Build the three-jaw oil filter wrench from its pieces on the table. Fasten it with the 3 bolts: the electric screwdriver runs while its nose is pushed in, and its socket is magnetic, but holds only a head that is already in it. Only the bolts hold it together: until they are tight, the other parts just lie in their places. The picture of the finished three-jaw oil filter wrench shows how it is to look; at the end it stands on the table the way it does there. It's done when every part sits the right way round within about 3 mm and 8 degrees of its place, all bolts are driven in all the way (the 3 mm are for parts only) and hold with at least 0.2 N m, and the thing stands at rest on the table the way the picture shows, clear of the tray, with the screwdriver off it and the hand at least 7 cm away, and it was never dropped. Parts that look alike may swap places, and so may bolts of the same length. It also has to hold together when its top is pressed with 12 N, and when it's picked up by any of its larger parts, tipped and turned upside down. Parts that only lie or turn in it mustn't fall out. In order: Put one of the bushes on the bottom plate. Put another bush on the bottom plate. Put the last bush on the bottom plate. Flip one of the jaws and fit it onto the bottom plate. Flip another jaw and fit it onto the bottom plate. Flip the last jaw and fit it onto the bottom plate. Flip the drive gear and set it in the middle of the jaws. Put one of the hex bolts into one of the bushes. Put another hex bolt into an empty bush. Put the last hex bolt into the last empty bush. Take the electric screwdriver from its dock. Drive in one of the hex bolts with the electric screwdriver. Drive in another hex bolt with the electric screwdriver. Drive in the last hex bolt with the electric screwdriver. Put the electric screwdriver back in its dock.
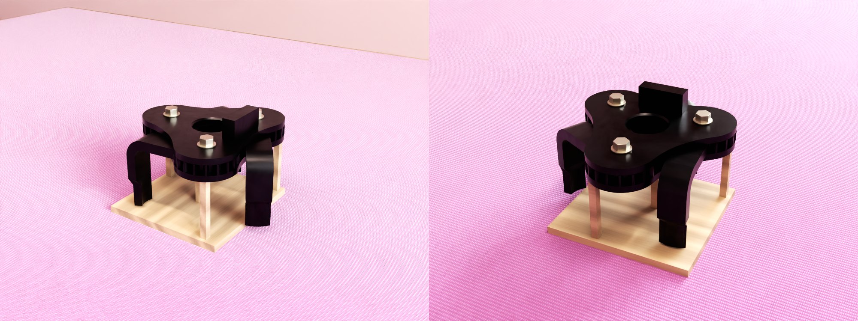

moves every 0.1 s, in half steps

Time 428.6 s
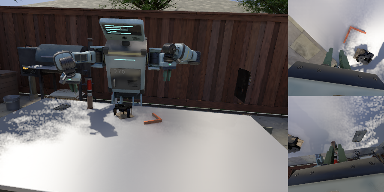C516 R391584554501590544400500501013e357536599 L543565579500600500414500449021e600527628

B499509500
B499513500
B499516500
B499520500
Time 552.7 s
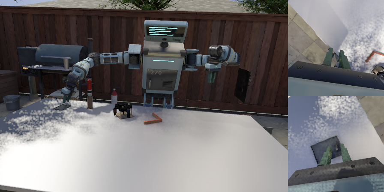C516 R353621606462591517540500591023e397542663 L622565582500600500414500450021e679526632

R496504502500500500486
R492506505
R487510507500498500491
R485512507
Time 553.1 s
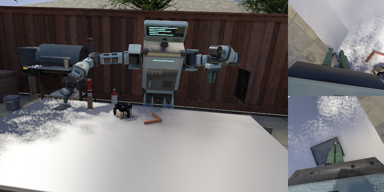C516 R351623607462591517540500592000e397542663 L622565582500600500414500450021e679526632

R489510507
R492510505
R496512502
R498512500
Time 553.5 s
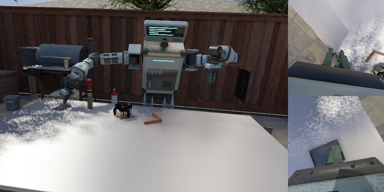C516 R349625608462591517540500592000e398543663 L622565582500600500414500450021e679526632

R500508500500502500500
R500504498500504500500
R500504498500504500500
R500504496500504500500
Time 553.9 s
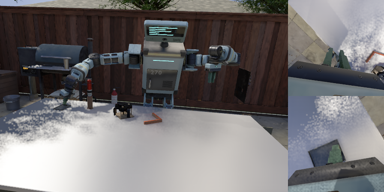C516 R349626608462591518542500591000e398543662 L622565582500600500414500450021e679526632

R500504496500506500500
R500504498500506500500
R500504498500504498500
R500504498500504498500
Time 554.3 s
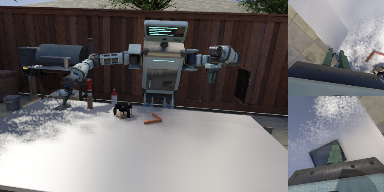C516 R349626607463591519545500589000e398544661 L622565582500600500414500450021e679526632

R500504498500506500500
R500504496500506500500
R500504496500504500500
R500504498500504500500
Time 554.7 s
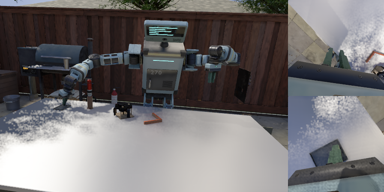C516 R348626607463591520548500587000e398545659 L622565582500600500414500450021e679526632

R500504498500506500500
R500504498500506500500
R500504498500504500500
R500504498500504500500
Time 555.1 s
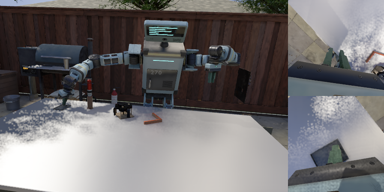C516 R348626607464591522552500586000e399545658 L622565582500600500414500450021e679526632

R500504498500506498500
R500500498
R500492498500502500514
R504486498500502500509
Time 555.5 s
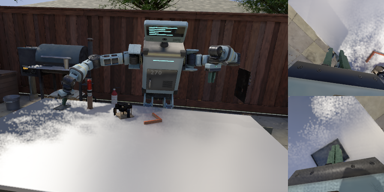C516 R348626606465591523554500584007e399546657 L622565582500600500414500450021e679526632

R508486497500500500515
R512488495
R515486493500498500520
R515488493
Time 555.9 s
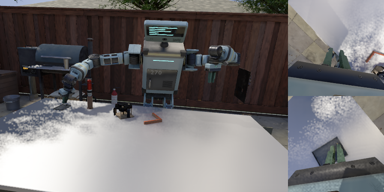C516 R351623605465591523554500584008e398544659 L622565582500600500414500450021e679526632

R510492495
R506498497
hold
hold
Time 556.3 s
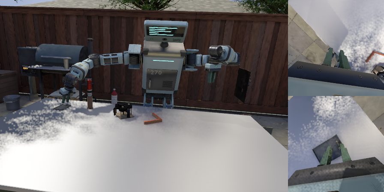C516 R352621604465591523554500584028e398544659 L622565582500600500414500450021e679526632

R500500500
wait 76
R500500500500498500503
R500500502500496500500
R500502504500492500492
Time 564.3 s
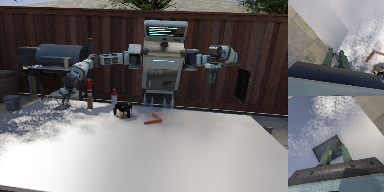C516 R352621604465591522552500585031e398544659 L622565582500600500414500450021e679526632

R503502506500482500500
R503504508500476500493
R503504508500474500500
R503506506500478500500
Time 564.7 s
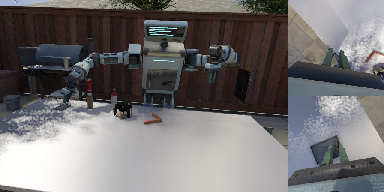C516 R353622606462591516538500592020e397542664 L622565582500600500414500450021e679526632

R501508506500486500500
R500510504500494500500
R502512502
R502516500
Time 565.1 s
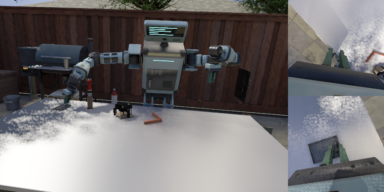C516 R353624607460591514532500595020e397541665 L622565582500600500414500450021e679526632

R500516500
R500512500
R500506500
hold
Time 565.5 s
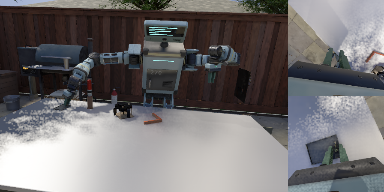C516 R353627607461591514532499595020e397542664 L622565582500600500414500450021e679526632

hold
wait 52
R500500500500500500480
hold
hold
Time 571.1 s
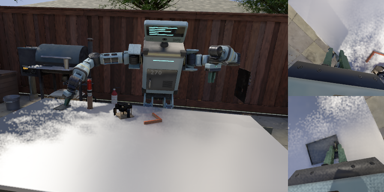C516 R353627607460591514532500595013e397542664 L622565582500600500414500450021e679526632

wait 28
R500496500
R500490500
R500476500
R502460502
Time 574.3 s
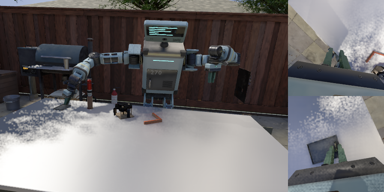C516 R353624607460591514532500595013e397541665 L622565582500600500414500450021e679526632

R513452511498500498500
R531456529496500496500
R551466545491502493500e499464570
R568476556485504485500 Le500498500
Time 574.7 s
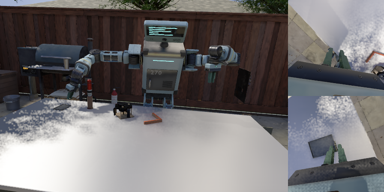C516 R359615612463592511533502594013e396534676 L622565582500600500414500450021e679527632

R578484561482506480500e509460592
R580490561482506480500
R586500558484506481500
R587496554484506481500
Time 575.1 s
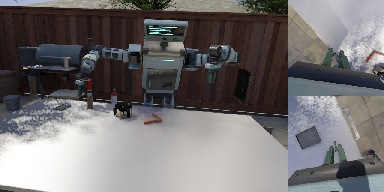C516 R376613625475597500537510592013e399526695 L622565582500600500414500450021e679525632

R594492539484506479500
R603490522482506478500e523486556
R607488502479508474500
R606486478475510466500
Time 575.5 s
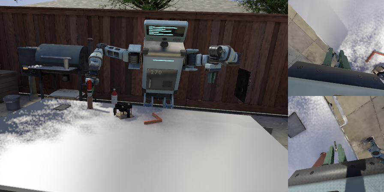C516 R398610630491599487544516588013e404522707 L622565583500600500414500450021e679526632

R603486458474512462500e505516516
R595486443474510462500
R586486432477508464500
R577484424479508466500
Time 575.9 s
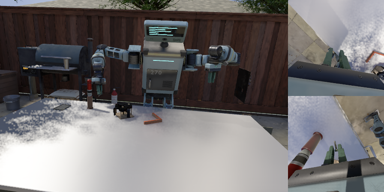C516 R419607619515594469555518581013e404526708 L622565582500600500414500450021e679526632

R575484419481508468500
R573484419483508467500e480530454
R573482419483506467500
R573482419483506469500
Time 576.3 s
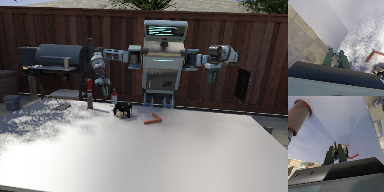C516 R435603602535583455564514576013e400532697 L622565582500600500414500450021e679526632

R573484421485506469500
R573482421485506467500
R571484425484504463500
R564490434484504461500
